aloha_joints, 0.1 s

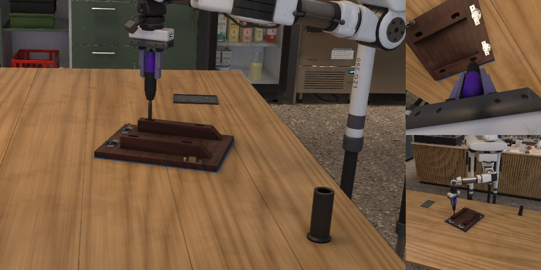R joints 0 100 93 86 79 88 57, 655 -393 180, 0 0 -100, 61 -79 0, 31. Torso joints 629. Base. Camera 1482 1165 591, -51 -80 -31, -85 53 5
[0.007, 1.750, 1.629, 1.494, 1.384, 1.529, 0.994, 0.29, 0.629, 0.000, 0.000, 0.000]

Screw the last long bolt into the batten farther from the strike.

[0.008, 1.742, 1.638, 1.494, 1.391, 1.523, 0.995, 0.00, 0.628, 0.000, 0.000, 0.000]
